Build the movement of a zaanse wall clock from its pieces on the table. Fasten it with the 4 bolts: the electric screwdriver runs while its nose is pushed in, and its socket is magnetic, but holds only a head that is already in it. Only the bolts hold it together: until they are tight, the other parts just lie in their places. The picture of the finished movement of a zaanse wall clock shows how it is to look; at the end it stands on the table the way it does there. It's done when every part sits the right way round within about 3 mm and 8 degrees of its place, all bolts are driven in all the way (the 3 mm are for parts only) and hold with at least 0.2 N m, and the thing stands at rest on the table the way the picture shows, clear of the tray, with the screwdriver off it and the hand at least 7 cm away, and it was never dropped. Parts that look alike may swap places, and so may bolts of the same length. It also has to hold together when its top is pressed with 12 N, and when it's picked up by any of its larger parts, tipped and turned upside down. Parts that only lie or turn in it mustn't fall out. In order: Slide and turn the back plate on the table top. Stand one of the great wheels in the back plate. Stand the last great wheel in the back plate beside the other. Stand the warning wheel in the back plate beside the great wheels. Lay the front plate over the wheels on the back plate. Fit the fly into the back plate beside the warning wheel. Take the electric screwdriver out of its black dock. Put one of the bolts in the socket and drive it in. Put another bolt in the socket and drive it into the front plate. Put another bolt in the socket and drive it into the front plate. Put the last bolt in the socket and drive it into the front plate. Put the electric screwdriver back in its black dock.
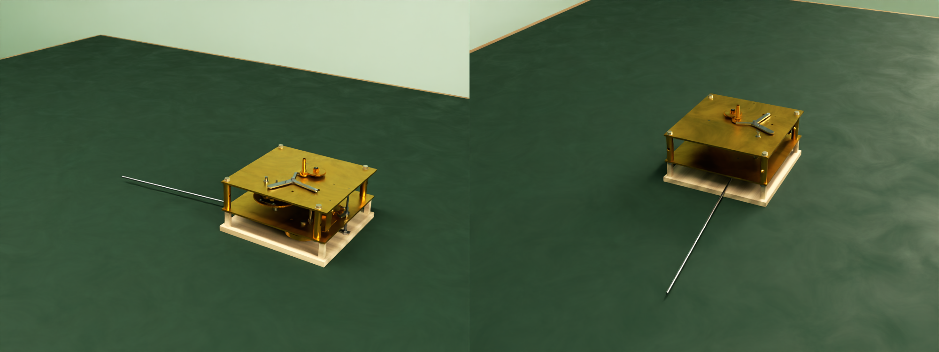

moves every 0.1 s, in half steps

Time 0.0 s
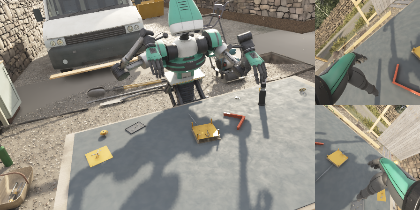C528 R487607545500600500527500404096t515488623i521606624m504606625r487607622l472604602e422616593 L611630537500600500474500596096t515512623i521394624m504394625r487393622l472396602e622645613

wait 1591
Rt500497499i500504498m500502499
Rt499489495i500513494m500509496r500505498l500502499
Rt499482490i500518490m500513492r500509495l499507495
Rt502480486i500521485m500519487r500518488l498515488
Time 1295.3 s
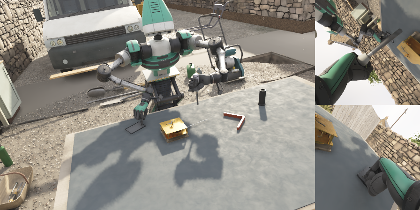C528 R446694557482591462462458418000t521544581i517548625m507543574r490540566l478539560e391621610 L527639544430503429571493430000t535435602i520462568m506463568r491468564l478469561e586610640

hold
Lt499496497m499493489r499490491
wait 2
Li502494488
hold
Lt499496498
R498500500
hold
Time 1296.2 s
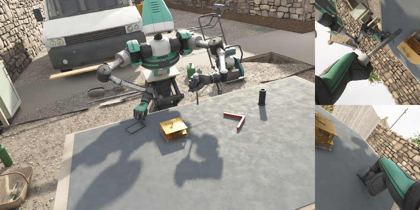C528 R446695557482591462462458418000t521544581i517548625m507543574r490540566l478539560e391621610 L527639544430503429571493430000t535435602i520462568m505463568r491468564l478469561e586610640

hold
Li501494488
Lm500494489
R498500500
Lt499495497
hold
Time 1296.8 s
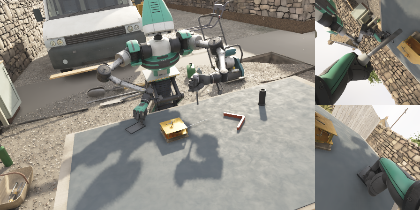C528 R446695557482591462462458418000t521544581i517548625m507543574r490540566l478539560e390621610 L527639544430503429571493430000t535435602i520462568m505464568r491468564l478469561e586610640

R500500500
R500502500
hold
Lr500490491
hold
R500500502 Li500494488
Lm500493489
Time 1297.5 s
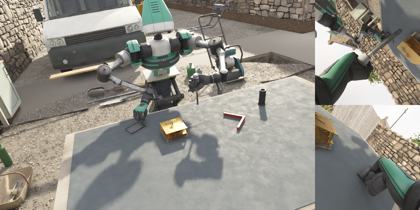C528 R446695557482591462462458418000t521544581i517548625m507543574r490540566l478539560e391621610 L527639544430503429571493430000t535435602i520462568m505463568r491468564l478469561e586610640

R500502502
R500502502 Lr499491490
R500502502
hold
hold
Li501494488r498490491
Ri500499500
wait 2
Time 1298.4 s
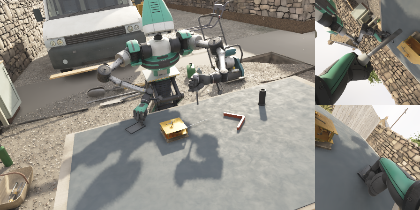C528 R446696557482591462462458418000t521545581i517548625m507543574r490540566l478539560e391622610 L527639544430503429571493430000t535435602i520462568m505463568r491468564l478469561e586610640

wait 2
R498500500
Lr499490491
R496500499i500498499
R495500497
R495500497i500497499
R495500497
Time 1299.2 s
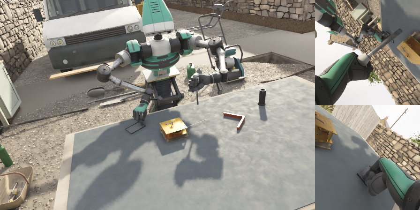C528 R445696557482591462462458418000t521545581i517546624m507543574r490540566l478539560e390621611 L527639544430503429571493430000t535435602i520462568m505463568r491468564l478469561e586610640

R495500497
R495500497i500502501
R495500497e500492502
R495500497498498500500
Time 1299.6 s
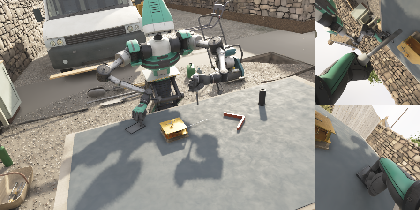C528 R444696556482591462462458418000t521544581i518546624m507543574r490540566l478539560e390621611 L527639544430503429571493430000t535435602i520462568m505463568r491468564l478469561e586609640

R495500497i499502501
R495500497500500500500 Li502494488
hold
R497492497
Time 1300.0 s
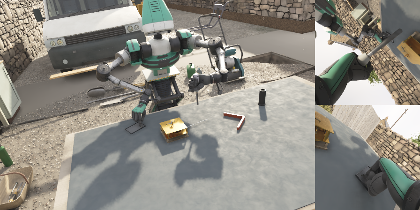C528 R443696555482591461462458418000t521544581i517548624m507543574r490540566l478539560e389620612 L527639544430503429571493430000t535435602i520462568m505463568r491468564l478469561e585609640

R499486498i500499500
R500472500i500501500
R499460504i500499500 Li501494488
R499458504i500501500
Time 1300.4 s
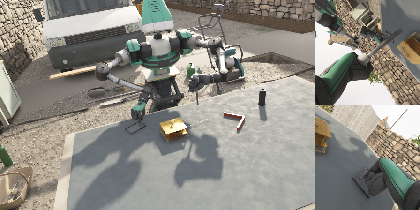C528 R443691555482590461462457418000t521544581i517547624m507543574r490540566l478539560e387619613 L527639544430503429571493430000t535435602i520462568m505463568r491468564l478469561e585609640

R500464502
R500478500
hold
hold
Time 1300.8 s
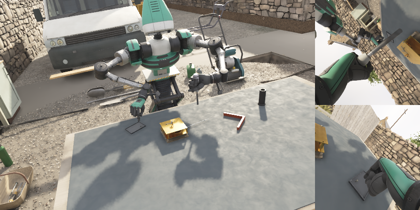C528 R443686555482590461462457418000t521545581i517548624m507543574r490540566l478539560e386617614 L527639544430503429571493430000t535435602i520462568m505463568r491468564l478469561e585609640

hold
Lr500490491
Lt498495497i500494488
Lr499490491
hold
R500498500
hold
hold
Li501494488
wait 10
Lt499495497
Li502494488
hold
hold
hold
hold
hold
Li501494488r498490491
hold
hold
hold
hold
hold
hold
hold
Lr499490491
Li500494488
hold
hold
hold
hold
hold
Li501494488
hold
hold
R502498499
R505498495
R507498489
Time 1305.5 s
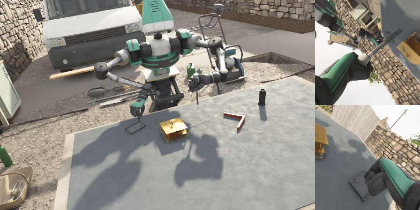C528 R443686555482590461462457418000t521545581i517548624m507543574r490540566l478539560e386617614 L527639544430503429571493430000t535435602i520462568m505463568r491468564l478469561e585609640

R509498488 Lr500490491
R510498486e511494488
R509498488
R506498491
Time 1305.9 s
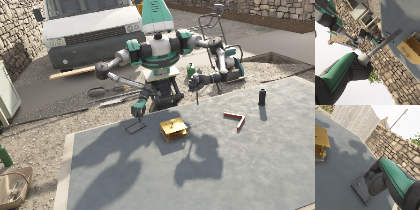C528 R445686552482590461462457418000t521545581i517548624m507543574r490540566l478539560e388616611 L527639544430503429571493430000t535435602i520462568m505463568r491468564l478469561e585609640

hold
Lr499490491
hold
Li502494488
hold
Lr498490491
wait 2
Li501494488
hold
R500502500
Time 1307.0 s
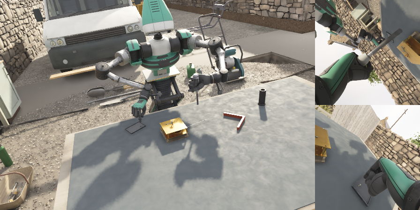C528 R446686551482590461462457418000t521545581i517548624m507543574r490540566l478539560e389617611 L527639544430503429571493430000t535435602i520462568m505463568r491468564l478469561e585609640

R500512500
R500522500
R500532500
R500534500
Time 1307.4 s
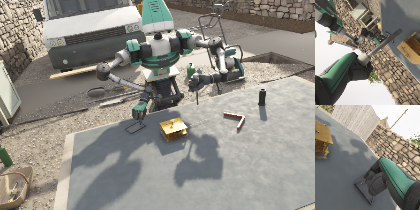C528 R445691551482590461462457418000t521545581i517548624m507543574r490540566l478539560e390618611 L527639544430503429571493430000t535435602i520462568m505463568r491468564l478469561e585609640

R500530502
R500518502
hold
Li500494488
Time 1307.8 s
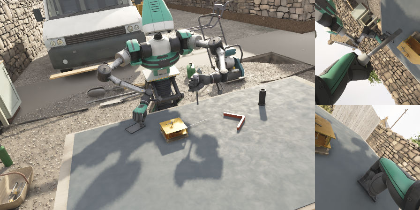C528 R445694551482590461462457418000t521545581i517548624m507543574r490540566l478539560e391620610 L527639544430503429571493430000t535435602i520462568m505463568r491468564l478469561e586609640

hold
hold
Lr499490491
hold
R500500500
Li501494488
R502502500
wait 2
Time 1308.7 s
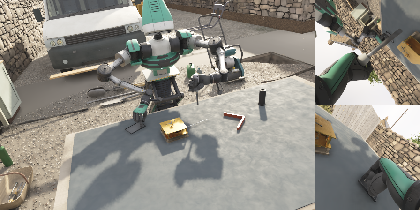C528 R446695551482590461462457418000t521545581i517548624m507543574r490540566l478539560e391621610 L527639544430503429571493430000t535435602i520462568m505463568r491468564l478469561e586609640

R500500500
hold
R500502500
hold
R500496502i499503501
R500496502 Lr500490491
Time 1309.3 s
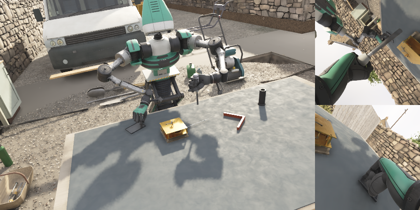C528 R446695551482590461462457418000t521545581i517549625m507543574r490540566l478539560e391621610 L527639544430503429571493430000t535435602i520462568m505463568r491468564l478469561e585609640

R500502500i500499500
R500506500i501496499
R500494502i500498500
Ri500497499 Li502494488
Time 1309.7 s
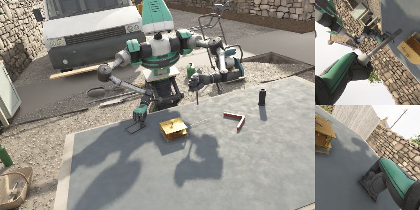C528 R446695551482590461462457418000t521545581i517549625m507543574r490540566l478539560e391621610 L527639544430503429571493430000t535435602i520462568m505463568r491468564l478469561e585609640

Lr499490491
Lt499495496
Ri500501500
hold
R500504500 Li501494488r498490491
hold
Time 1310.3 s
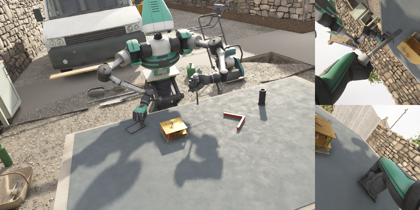C528 R446695551482590461462457418000t521544581i518546624m507543574r490540566l478539560e391621610 L527639544430503429571493430000t535434601i520462568m505463568r491468564l478469561e586609640

R500502502i500502501
R497498503 Lt499496498
hold
R497498503
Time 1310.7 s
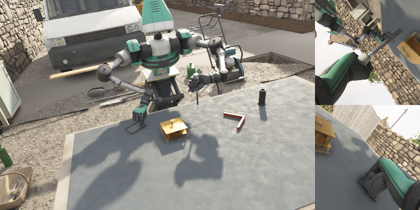C528 R445695551482590461462457418000t521544581i518548625m507543574r490540566l478539560e391621610 L527639544430503429571493430000t535435602i520462568m505463568r491468564l478469561e586609640

R497498505
R497500505 Li500494488
R497500505
R497498505
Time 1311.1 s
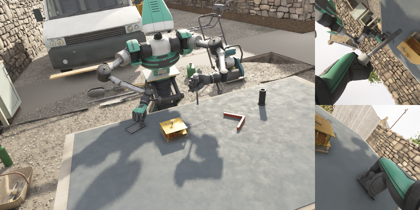C528 R445695552482590461462457418000t521544581i518548625m507543574r490540566l478539560e390621611 L527639544430503429571493430000t535435602i520462568m505463568r491468564l478469561e586609640

R495498505
R497498505
R497500505
R497500505 Li501494488
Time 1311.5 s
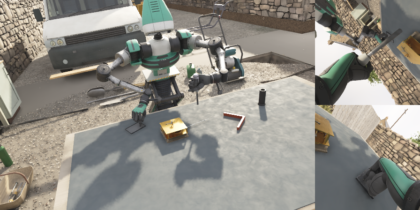C528 R444695553482590461462457418000t521544581i518548625m507543574r490540566l478539560e390621611 L527639544430503429571493430000t535435602i520462568m505463568r491468564l478469561e585609640

R497500505
R497498505
R497496505 Lt498496498
R497490503
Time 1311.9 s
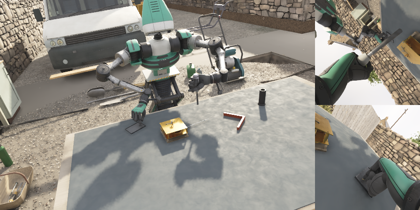C528 R443695554482591461462457418000t521544581i518548625m507543574r490540566l478539560e389621612 L527639544430503429571493430000t535435602i520462568m505463568r491468564l478469561e585609640

R498480500 Lr499490491
R499464498
R498456500
R500460502
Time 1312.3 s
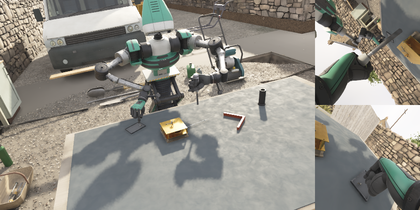C528 R443688554482591461462457418000t521544581i518548625m507543574r490540566l478539560e387619613 L527639544430503429571493430000t535435602i520462568m505463568r491468564l478469561e585609640

R500470502 Lt499496497
R500484500
R500494500
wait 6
Li502494488m500494488
hold
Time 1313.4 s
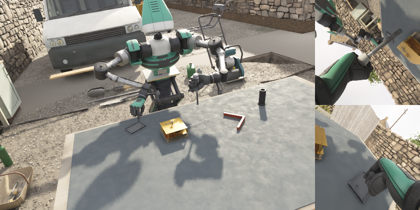C528 R443685554482590461462457418000t521544581i518548625m507543574r490540566l478539560e385618614 L527639544430503429571493430000t535435602i520462568m505463568r491468564l478469561e585609640

hold
hold
hold
Li501494488
hold
hold
Lm500493489
Lr500490491
hold
hold
hold
Li500494488r499490491
hold
Lt499495498
hold
Lr498490491
hold
Lt499495496
Li501494488
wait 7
Lm499493489
Lt498496497
hold
Lr499490491
Lt499496498
Li502494488
Lm500493489
hold
hold
hold
Rt500500505i499506502
Rt499494524i497523504 Li501494488
Rt496473541i497536504
Rt495449535i499544499l501500500 Lm500493489
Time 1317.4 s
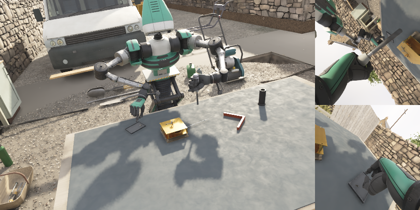C528 R443685554482590461462457418014t518530616i515575629m507543574r490540566l478539560e386618614 L527639544430503429571493430000t535435602i520462568m505463568r491468564l478469561e585609640

Rt496454518i500538495
Rt498470501
Rt500488498
hold
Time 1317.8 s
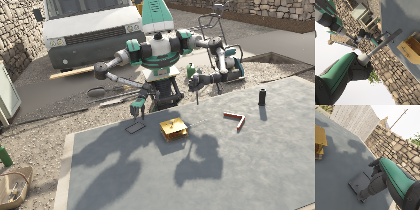C528 R443685554482590461462457418069t515489623i515604624m507543574r490540566l478539560e386618614 L527639544430503429571493430000t535435602i520462568m505463568r491468564l478469561e585609640

hold
Rt500499500
Li500494488
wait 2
Lt499495497
hold
R500500500500500498500t500506501i500496501
R500500500503500497500t500512501i500490501 Li501494488r500490491
R500500500503500495500t500515501i500488500
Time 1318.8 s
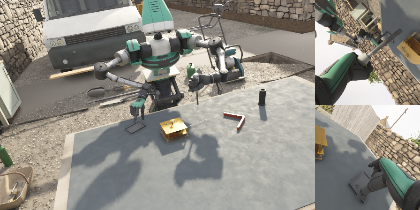C528 R443685554483591462462459417063t515492624i515598626m507543574r490540566l478539560e385617614 L527639544430503429571493430000t535435602i520462568m505463568r491468564l478469561e586609640

R500502502505500495500
R500502502505500495500i500491490e498492501
R500502502506500493500i501488482 Lr499490491
R498502500506502493500t500499497i501489484
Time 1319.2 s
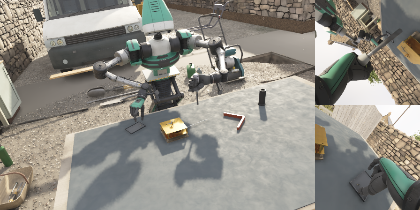C528 R443686554487593466460463416043t516504625i516581616m507543574r490540566l478539560e384616615 L527639544430503429571493430000t535435602i520462568m505463568r491468564l478469561e585609640

R498502500505502495500t500504493i501491492
R498502500505500497500t500511486i501490499
R500500500503500497500t500511484i501488500
R500500500503500495500t500510489i501488500 Lr498490491
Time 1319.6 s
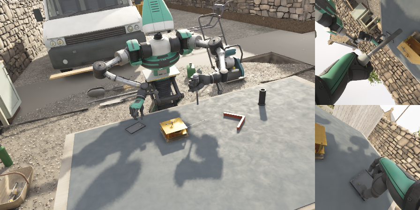C528 R443686554489594469459467415026t516515612i517568608m507543574r490540566l478539560e384616616 L527639544430503429571493430000t535435602i520462568m505463568r491468564l478469561e585609640

R500502502503500495500t501509495i501495500
R500502502505500495500t501510499i500496500
R500504502508502494500t501510499i500498500
R498504500511502490500t501509500 Li502494488
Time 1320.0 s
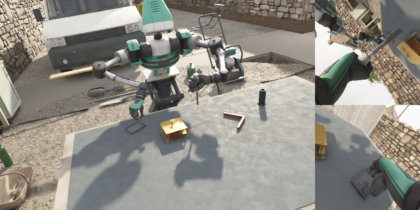C528 R443687554493596473457472414011t517526607i518561608m507543574r490540566l478539560e383616617 L527639544430503429571493430000t535435602i520462568m505463568r491468564l478469561e585609640

R496508499514502485500t500501499i500497499
R496508499519502480500t501505497i502491495m500501498r500501498l501501498
R496512499522502477500t502514492i504483490m500500497r500500497
R496512499522502477500t502521489i504482487m500500497r500500497l501500497
